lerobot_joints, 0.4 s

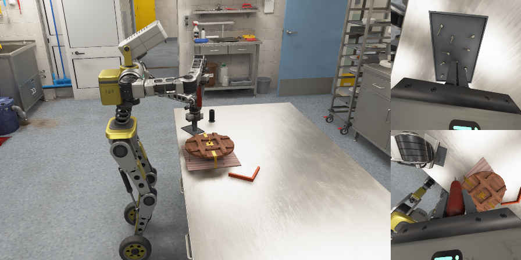R joints 91 5 -78 81 89 -102 16, 434 40 312, 0 0 -100, 87 -50 0, 31. L joints 34 34 -55 93 -133 89 155, 417 185 15, 0 0 -100, 94 35 0, 2. Torso joints 455. Base. Camera 214 -1779 926, 10 90 -42, 99 -11 -1
{"right_j1.pos": 91.1, "right_j2.pos": 5.1, "right_j3.pos": -77.8, "right_j4.pos": 81.4, "right_j5.pos": 89.2, "right_j6.pos": -102.2, "right_j7.pos": 16.2, "right_grip.pos": 28, "left_j1.pos": 34.2, "left_j2.pos": 34.4, "left_j3.pos": -55.0, "left_j4.pos": 93.0, "left_j5.pos": -133.2, "left_j6.pos": 88.7, "left_j7.pos": 155.4, "left_grip.pos": 2, "t1.pos": 455.2, "forward.pos": 0.0, "left.pos": 0.0, "turn_left.pos": 0.0}

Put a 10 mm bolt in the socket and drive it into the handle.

{"right_j1.pos": 91.2, "right_j2.pos": 5.2, "right_j3.pos": -77.7, "right_j4.pos": 81.5, "right_j5.pos": 89.3, "right_j6.pos": -102.2, "right_j7.pos": 16.3, "right_grip.pos": 0, "left_j1.pos": 34.9, "left_j2.pos": 35.7, "left_j3.pos": -54.0, "left_j4.pos": 96.4, "left_j5.pos": -131.8, "left_j6.pos": 90.5, "left_j7.pos": 155.4, "left_grip.pos": 0, "t1.pos": 455.3, "forward.pos": 0.0, "left.pos": 0.0, "turn_left.pos": 0.0}
